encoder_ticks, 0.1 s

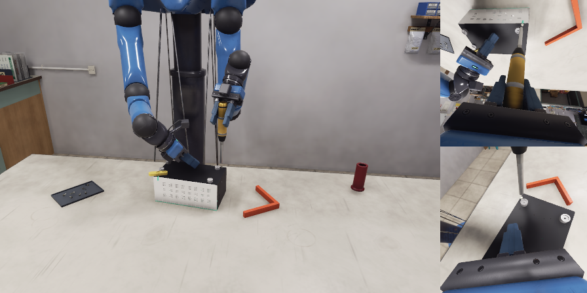R joints -24 36 58 45 -97 88, 514 147 115, -34 62 -71, 87 49 1, 0. L joints 13 9 136 22 -108 -19, 513 233 272, 60 -22 -77, 34 94 -1, 34. Torso joints 657. Base. Camera 1505 341 609, -91 -10 -39, -11 99 1
1780,2453,2712,2565,940,3050,0,2195,2145,3590,2293,824,1828,34,657,0,0,2048

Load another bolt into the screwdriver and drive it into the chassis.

1780,2452,2708,2561,941,3049,2,2195,2147,3589,2293,822,1829,24,657,0,0,2048
